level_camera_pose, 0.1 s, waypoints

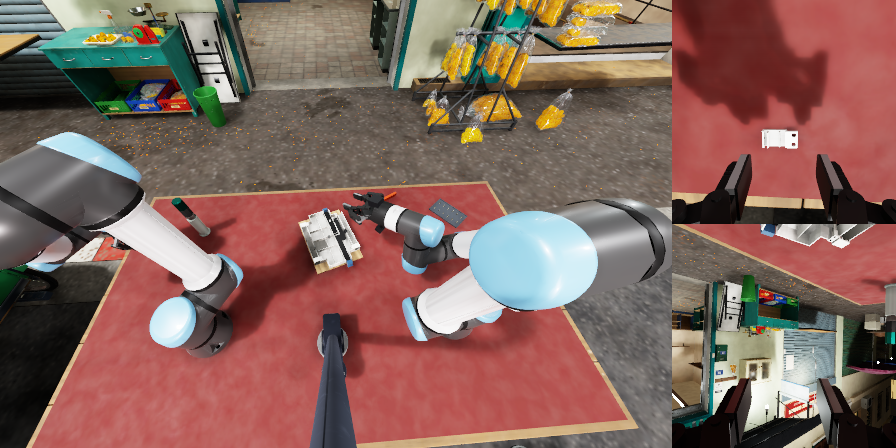R 61 595 493, -71 31 63, -66 3 -75, 50. L -796 782 448, 0 100 1, 11 2 -99, 49. Camera 852, 0 83 56, 100 0 0
R515649373429531563434503425050 L301695362500600501511502401049

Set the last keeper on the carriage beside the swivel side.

L301696362500600502511502401049
